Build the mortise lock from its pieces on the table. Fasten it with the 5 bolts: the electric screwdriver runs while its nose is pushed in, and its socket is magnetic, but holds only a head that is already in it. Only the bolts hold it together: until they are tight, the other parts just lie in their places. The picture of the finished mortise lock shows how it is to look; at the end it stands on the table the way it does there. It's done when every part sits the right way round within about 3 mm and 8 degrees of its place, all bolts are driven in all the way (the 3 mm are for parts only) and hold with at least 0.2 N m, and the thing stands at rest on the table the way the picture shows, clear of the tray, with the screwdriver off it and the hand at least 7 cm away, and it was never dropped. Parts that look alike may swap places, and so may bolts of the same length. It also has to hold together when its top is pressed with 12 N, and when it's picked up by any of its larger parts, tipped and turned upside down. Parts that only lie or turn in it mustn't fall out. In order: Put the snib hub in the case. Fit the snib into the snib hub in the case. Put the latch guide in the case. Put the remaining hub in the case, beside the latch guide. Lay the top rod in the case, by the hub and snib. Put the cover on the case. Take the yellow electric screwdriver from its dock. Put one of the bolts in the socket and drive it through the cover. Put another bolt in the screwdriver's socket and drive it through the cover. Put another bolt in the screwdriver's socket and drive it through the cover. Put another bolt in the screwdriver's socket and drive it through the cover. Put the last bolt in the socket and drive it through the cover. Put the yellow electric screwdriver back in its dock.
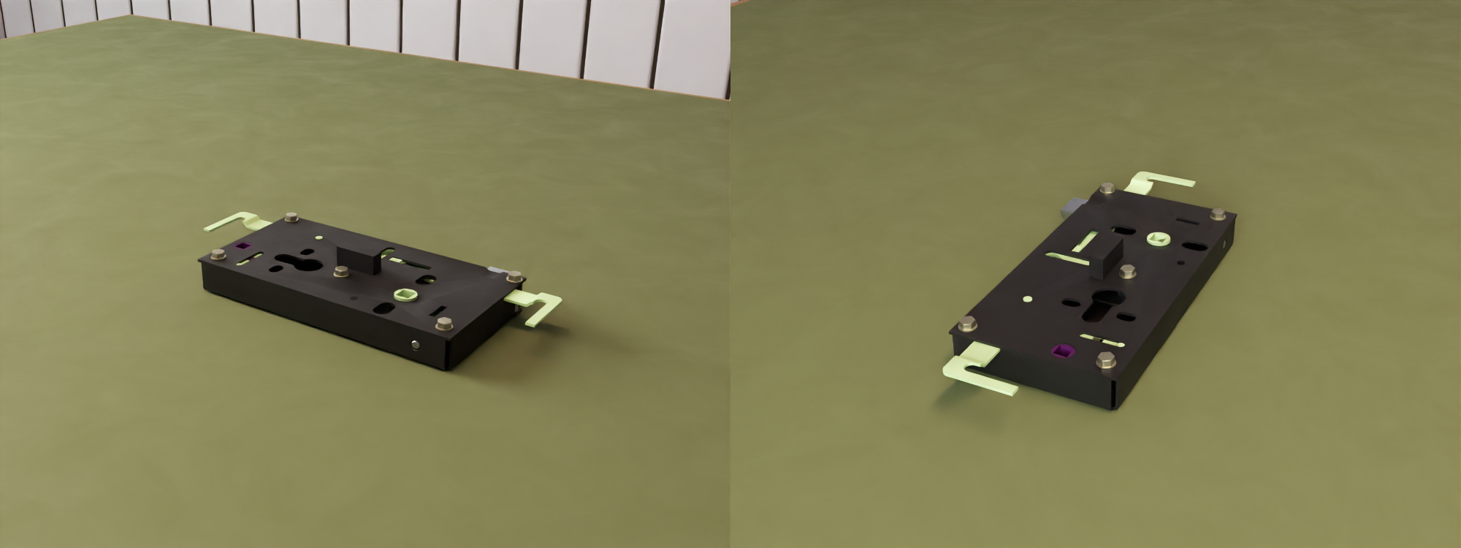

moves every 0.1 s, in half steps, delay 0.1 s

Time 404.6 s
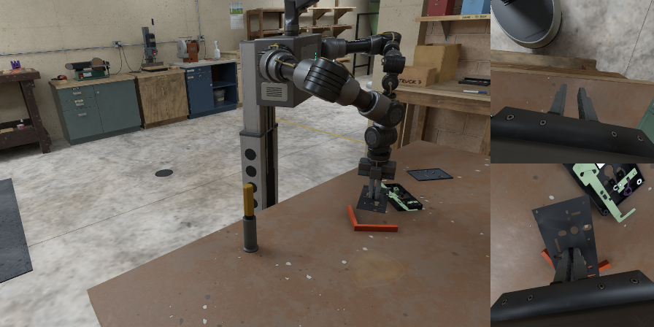C523 R603641498501600501595500468007e554538479 L659625632500600499587500549022e674532686

R567504581498436499500
R560506570500448500500
R543512551500468500500
R530518536501484498500
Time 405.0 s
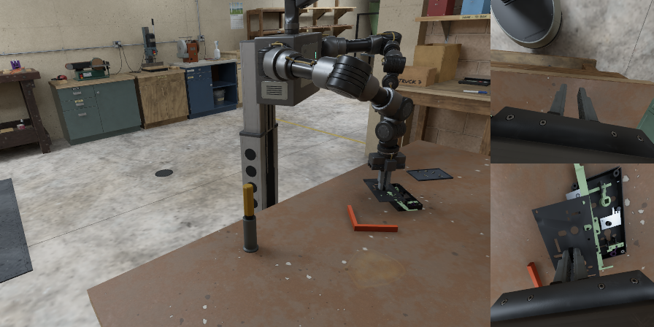C523 R614643512500600500600500504007e570540487 L659625633500600499587500549022e674532686

R521522524501494498500e531512521
R517520519
R511514512
R506506506
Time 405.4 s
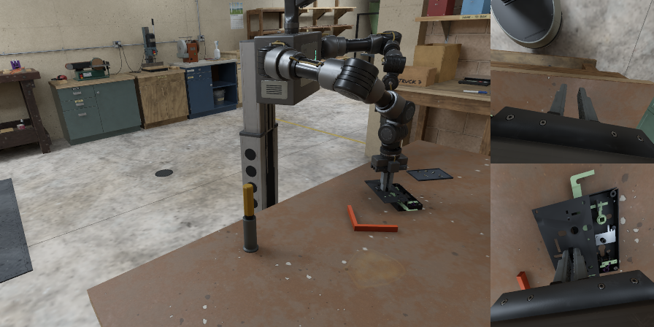C523 R618647516501600501600499507007e574542490 L659625633500600500587500549022e674532686

hold
hold
hold
hold
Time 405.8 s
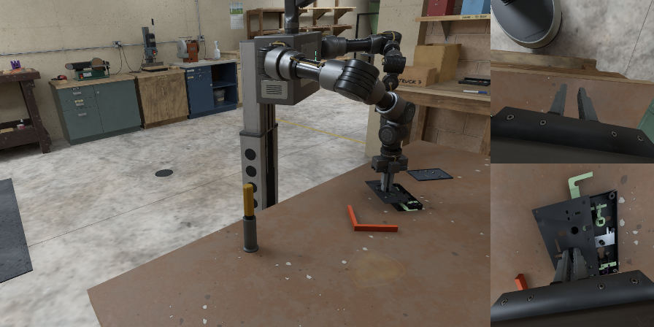C523 R618647516501600501600499507007e575543490 L659625633500600500587500549022e674532686

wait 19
R506500500
R516500502
R531500503499500502500
R542500502
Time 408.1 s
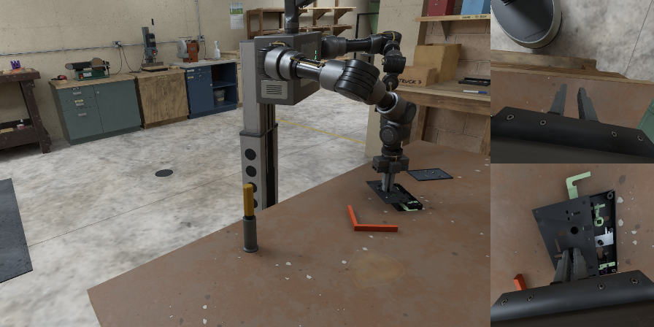C523 R620647516501600501600499507007e577543492 L659625633500600500587500549022e674532686

R545502503497500501500
R539504503
R529508502
R517512500
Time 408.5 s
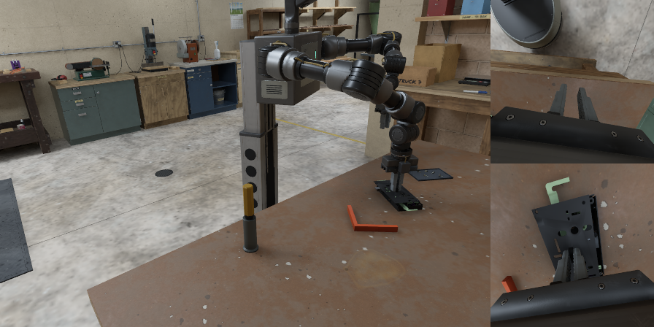C523 R629648517499600500600501507007e583544498 L659625633500600500587500549022e674532686

R509512499
R503508499
hold
hold
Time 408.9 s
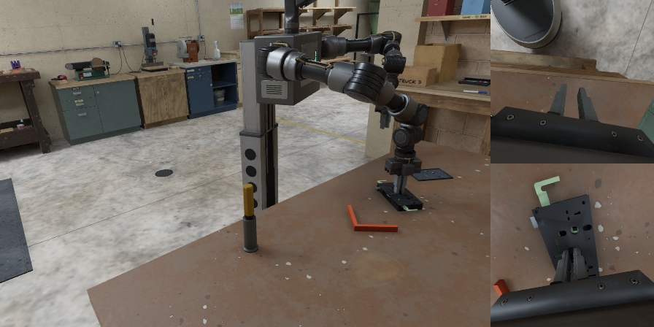C523 R630651517500600500600500507007e584546499 L659625633500600500587500549022e674532686

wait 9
R500500500500500500509
R500502500
R499502502
R499502502
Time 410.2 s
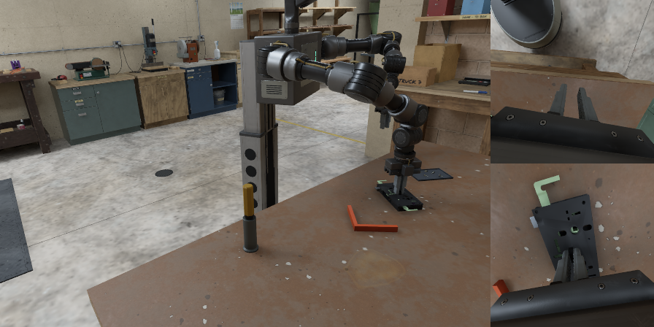C523 R630651517500600500600500507008e584546499 L659625633500600500587500549022e674532686

R500502500
R502504501
hold
R504506501
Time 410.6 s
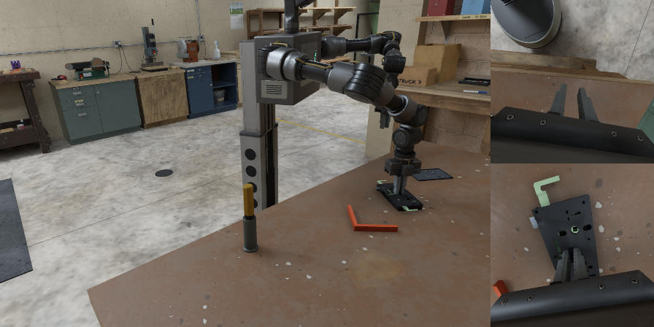C523 R631651517500600500600500507008e584546499 L659625633500600499587500549022e674532686

R503506503
hold
R497502501
hold
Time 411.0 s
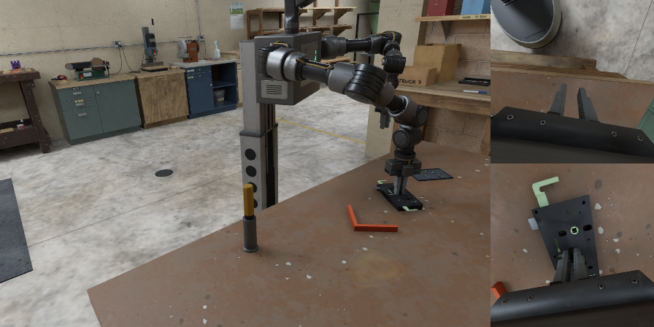C523 R631652517500600500600500507008e584547499 L659625633500600500587500549022e674532686

R496502501
R496500499
hold
R498500499
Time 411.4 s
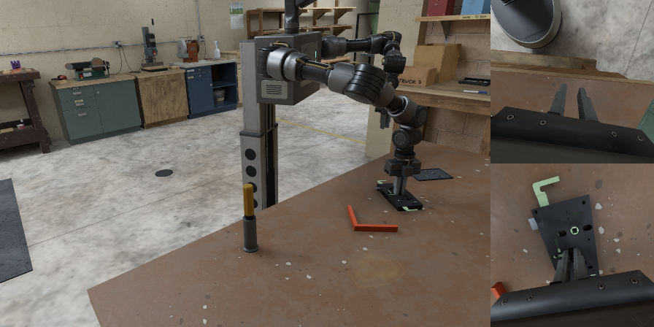C523 R631652517500600500600500507008e584547499 L659625633500600499587501549022e674532686

R500500500
hold
hold
hold
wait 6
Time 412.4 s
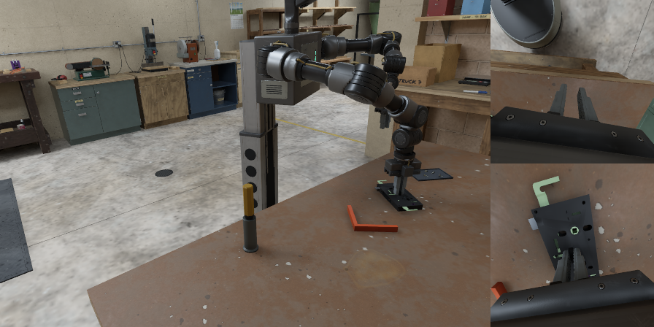C523 R631652517500600500600500507008e584547499 L659625633500600499587500549022e674532686

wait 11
R500498500
hold
R499496502
hold
R499498502
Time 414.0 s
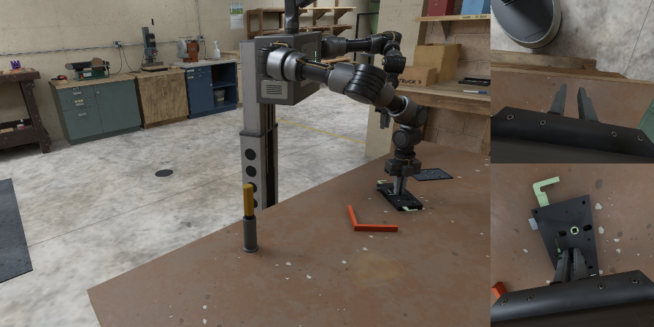C523 R631652517500600500600500507008e584547499 L659625633500600500587500549022e674532686

R497500501
hold
R498500499
R499500497
R501500498
hold
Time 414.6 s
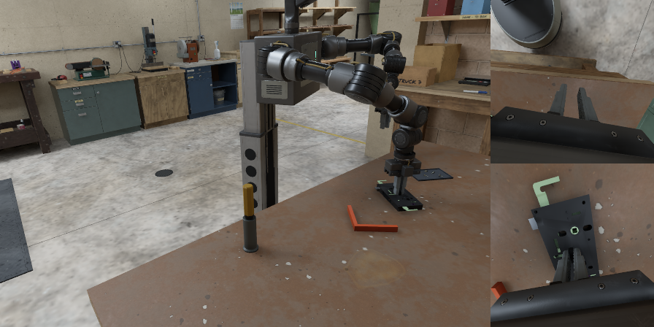C523 R631652517500600500600500507008e584547499 L659625633500600499587500549022e674532686

R502500501
R501500503
hold
R499500502
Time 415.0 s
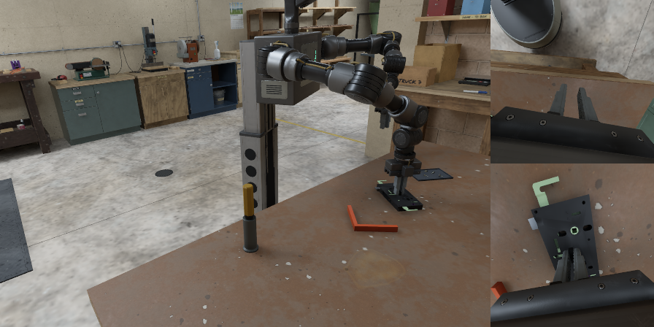C523 R631652517500600500600500507008e584547500 L659625633500600500587500549022e674532686

hold
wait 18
R500498500500500500490
R500496500
R500496500500500500515
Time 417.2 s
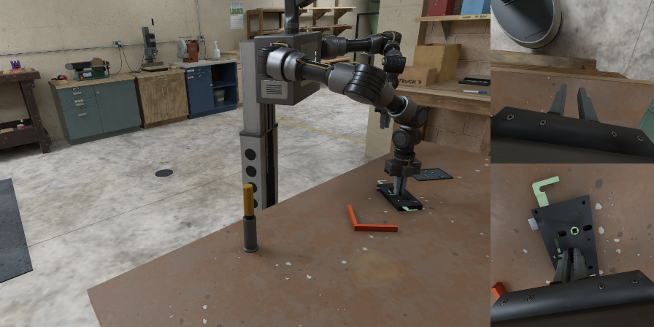C523 R631652517500600499600500507008e584547500 L659625633500600500587500549022e674532686

R500498500500500500504
hold
hold
hold
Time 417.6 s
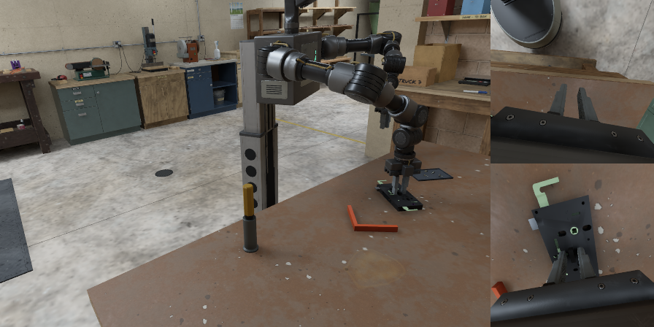C523 R631652517500600499600500507012e584547500 L659625633500600499587500549022e674532686

hold
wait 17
R500498500500500500513
R500492500
R500484500
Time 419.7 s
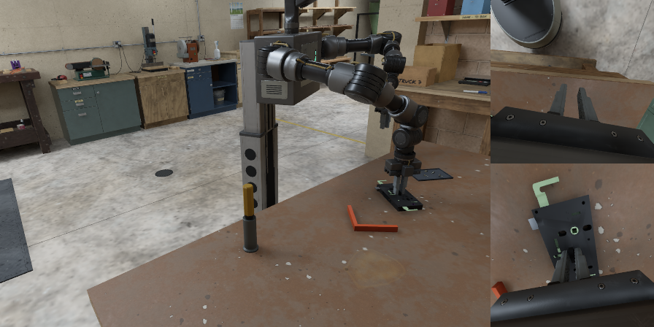C523 R631651517500600499600500507012e584547499 L659625633500600499587500549022e674532686

R498472499
R499460502
R500458500
R500466500
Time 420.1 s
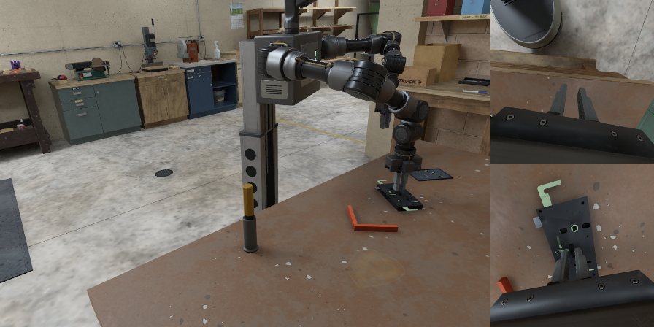C523 R631645517500600499600500507025e583542498 L659625633500600500587500549022e674532686

R500480500
R500490500
hold
hold
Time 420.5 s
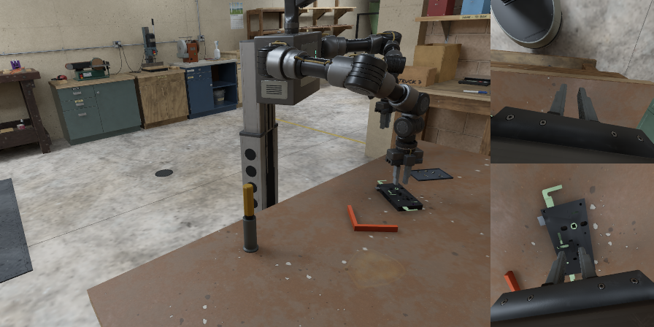C523 R631642517500600499600500507025e583540497 L659625633500600500587500549022e674532686

hold
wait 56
R497500497 L499500496 B500500493
R485500488500502500500e489492490 L499500485500504500500 B500500481
R469500474500508500500 L499500468500508500500 B500500468
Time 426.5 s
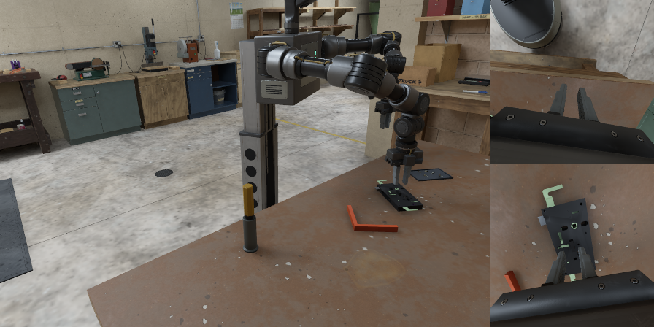C523 R629642516500600499600501506025e579540495 L659625631500600499588501548022e676532681

R455500465502510501500 L496498452500510500500 B500500456
R450502463503512499500 L493498447500510500500 B500500446
R450500467501510498500 L490498450501510498500 B500500437
R455500478500510500500 L489498460501510498500 B500500431
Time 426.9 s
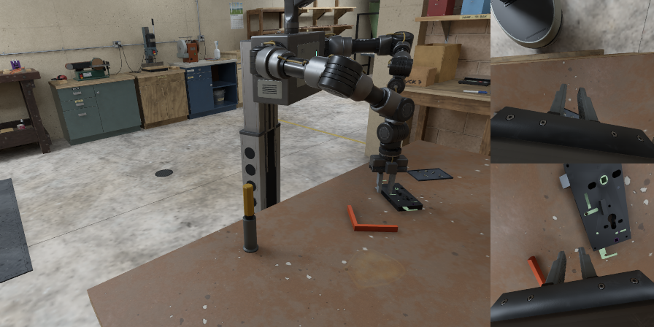C523 R602642498500600500599500484025e547539484 L656625604499600499596501528022e680532649

R464498487500508500500 L489498471500508500500 B500500427
R473498492500506500500 L493500478500506500500 B500500426
R482498496 L494500487 B500500427
B500500429
